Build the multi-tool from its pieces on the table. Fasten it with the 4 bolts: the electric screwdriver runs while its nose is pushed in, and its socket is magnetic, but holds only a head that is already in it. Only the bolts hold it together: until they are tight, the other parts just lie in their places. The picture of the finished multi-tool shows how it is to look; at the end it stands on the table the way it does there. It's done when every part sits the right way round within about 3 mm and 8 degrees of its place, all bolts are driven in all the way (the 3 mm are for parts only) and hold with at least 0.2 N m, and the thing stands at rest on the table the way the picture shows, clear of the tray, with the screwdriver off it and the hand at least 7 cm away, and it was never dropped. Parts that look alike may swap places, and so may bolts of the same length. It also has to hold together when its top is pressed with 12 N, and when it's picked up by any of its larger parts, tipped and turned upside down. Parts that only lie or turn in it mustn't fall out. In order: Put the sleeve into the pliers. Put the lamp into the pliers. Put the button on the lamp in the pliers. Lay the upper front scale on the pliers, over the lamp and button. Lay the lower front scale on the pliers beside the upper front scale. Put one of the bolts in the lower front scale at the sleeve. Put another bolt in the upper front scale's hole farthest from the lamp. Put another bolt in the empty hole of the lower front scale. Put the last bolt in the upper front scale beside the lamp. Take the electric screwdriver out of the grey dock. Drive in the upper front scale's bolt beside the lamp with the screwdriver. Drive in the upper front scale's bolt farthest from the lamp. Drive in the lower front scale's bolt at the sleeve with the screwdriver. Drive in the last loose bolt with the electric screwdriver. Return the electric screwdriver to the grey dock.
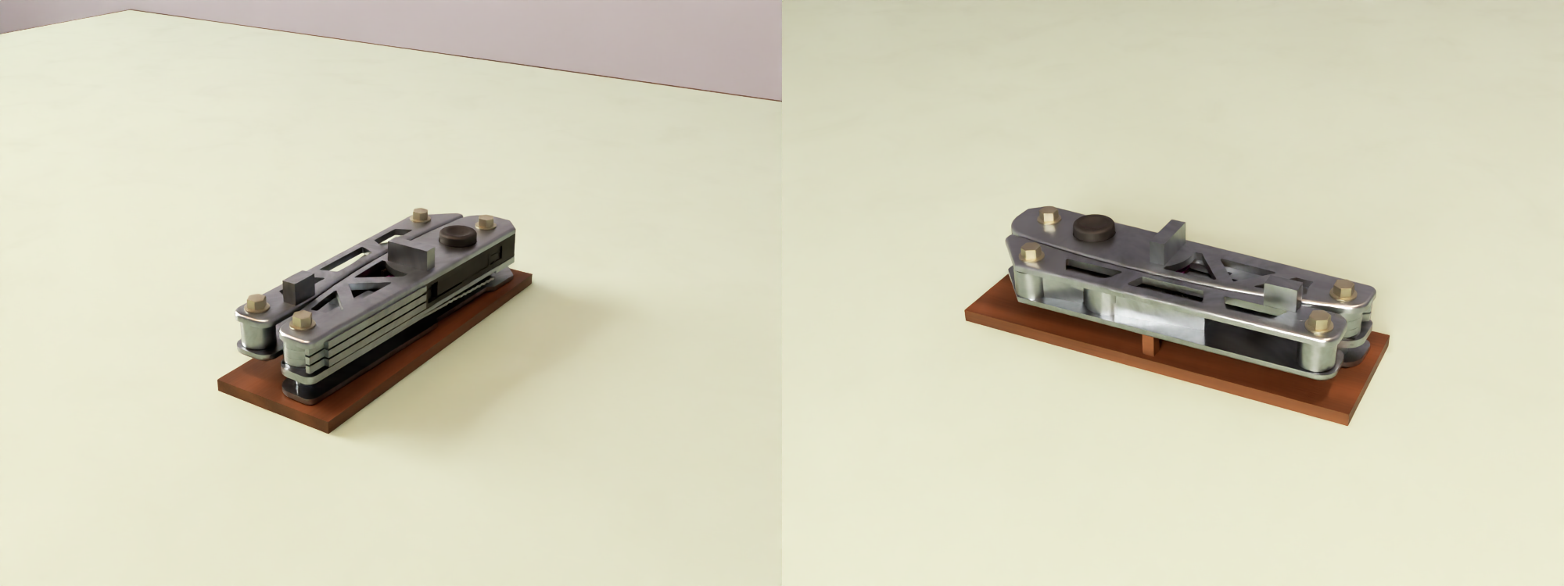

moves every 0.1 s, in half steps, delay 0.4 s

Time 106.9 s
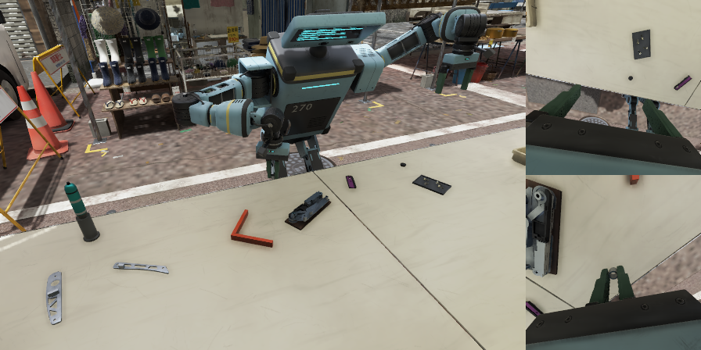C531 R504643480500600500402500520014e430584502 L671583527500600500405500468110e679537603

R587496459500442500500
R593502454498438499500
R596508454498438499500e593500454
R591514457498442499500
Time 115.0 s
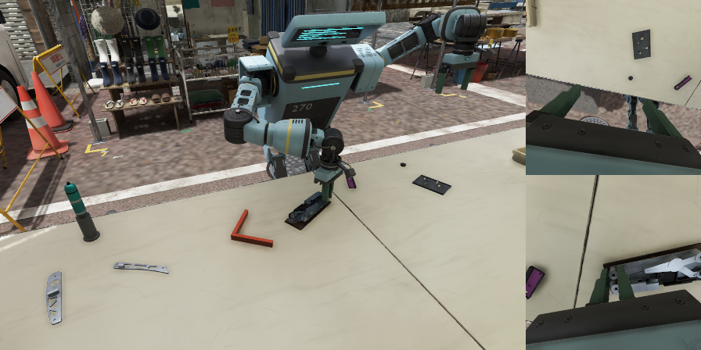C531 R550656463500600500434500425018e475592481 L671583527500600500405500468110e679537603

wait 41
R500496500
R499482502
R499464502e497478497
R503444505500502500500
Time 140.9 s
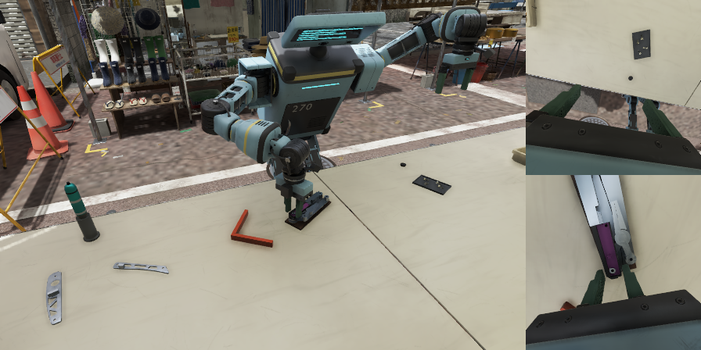C531 R518651441500600500572499430032e456585486 L671583527500600500405500468110e679537603

R439460566
R442470563
R451476555
R462482544502500501500e460490534
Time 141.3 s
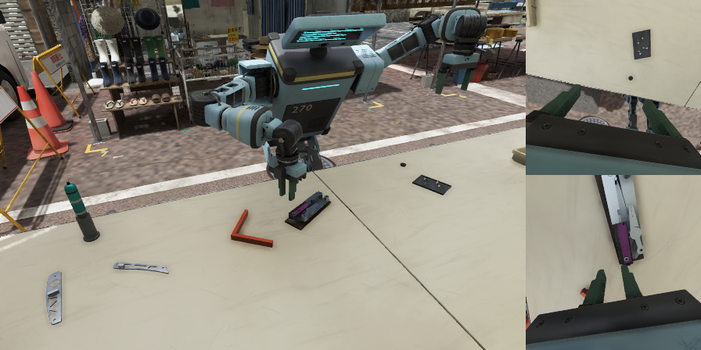C531 R511638450500600499572499430024e445579491 L671583527500600499405500468110e679538603

R474488533
R484494520
hold
R497500500
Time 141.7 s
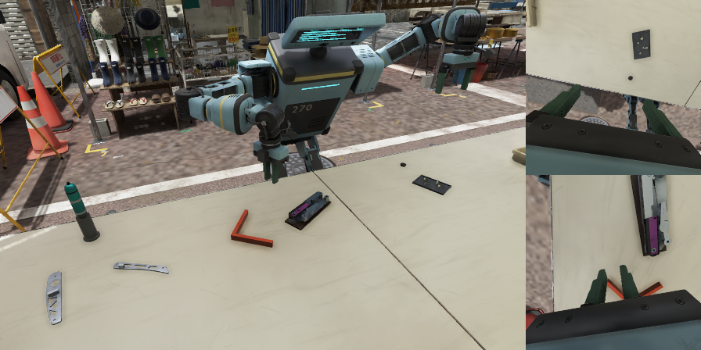C531 R500632463500600499572500430024e432577500 L671582527500600500405500468110e679537603

hold
hold
hold
hold
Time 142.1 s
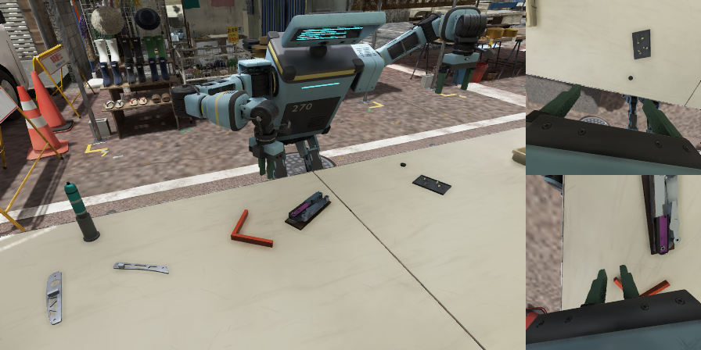C531 R497632465500600500572500430024e430577502 L671583527500600500405500468110e679537603

L502500501
L506502505500498500500
L511504509500496500500
L517506514500496500500e502506517
L521508519498494499500
L524510522498492499500e504510527
L527512524500492500500
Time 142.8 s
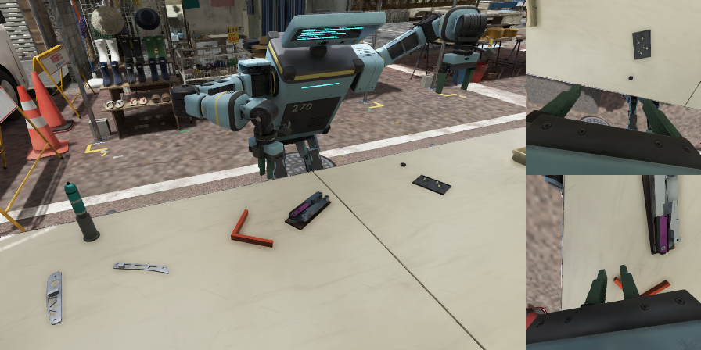C531 R497632465500600500572500430024e430577502 L671583528500600499406500467110e679538604

L529516528500492500500e505514532
L531522532499490502500e504518537
L531524535499490502500e506522538
L529530534499492502500e507528536
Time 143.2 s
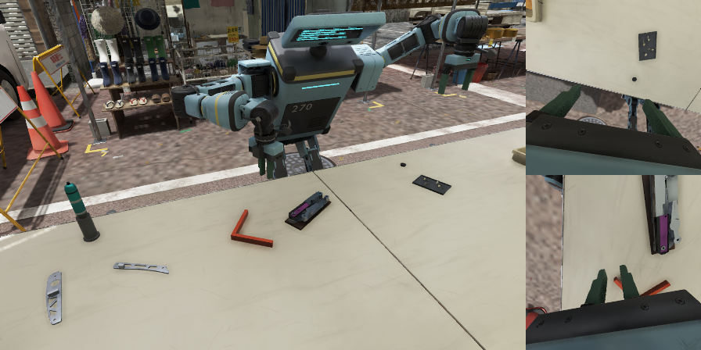C531 R497632465500600500572500430024e430577502 L676585532501600499407500462110e680540610

L525536533499492504500e508532535
L522542533499492504500e508538535
L519546531499494504500e508540532
L512550527499496507500
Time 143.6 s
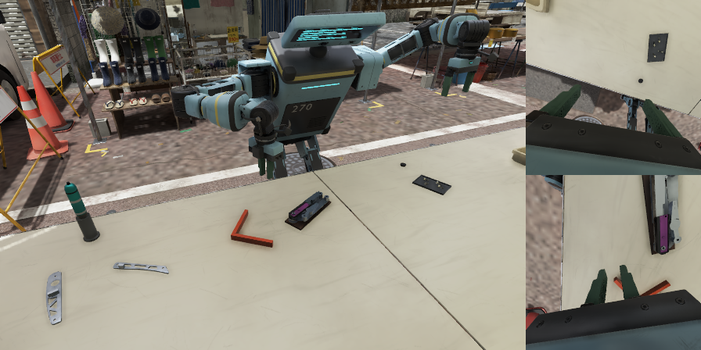C531 R497632465500600500572500430024e430577502 L683590539500600498410499456110e682545618

L504554521499496507500e510548523
L496558515499498507500
L490558510501502508500e510550510
L483560502500506510500e512558502
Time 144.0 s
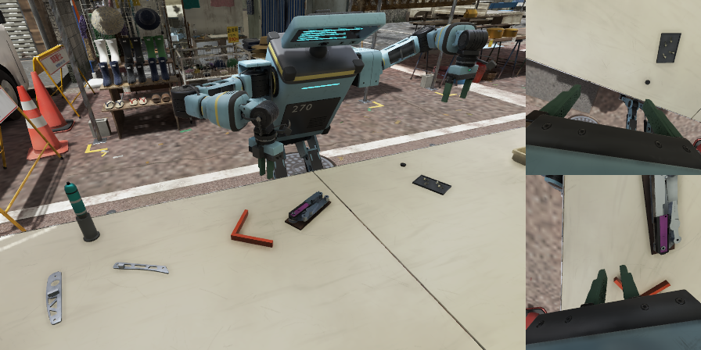C531 R497632465500600500572500430024e430577502 L688599546496600496413495451110e684555625

L477560494498508509500e511558496
L467558487499510507500e509556489
Re501500498 L459554480498512506500
L455550477499516504500
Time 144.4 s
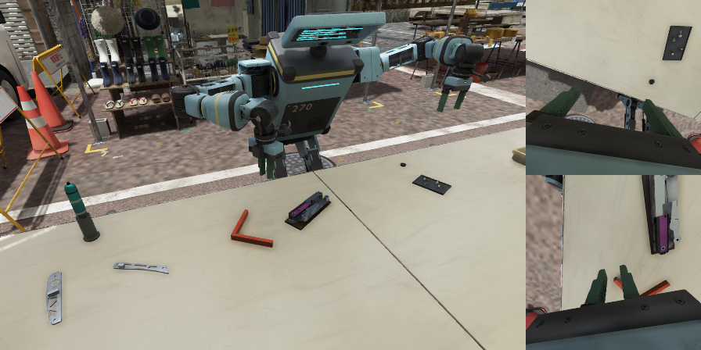C531 R497632465500600500572500430024e430577502 L686612549489599496413489451110e686566627

L454540471497518503500e511552468
Re501502498 L448544469499520504500e507544462
L447534467499520502500e507528459
L444532468498522499500e508528455
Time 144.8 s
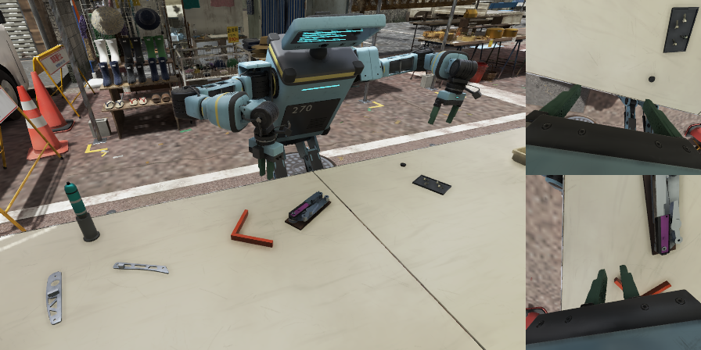C531 R497632465500600500572500430024e430577502 L679624545484599496410483459110e688578624

Re500498500 L447524470497522497500
L448518472498522496500e505514453
Re500492500 L451516471499522494500
L454514474499522494500e500506452
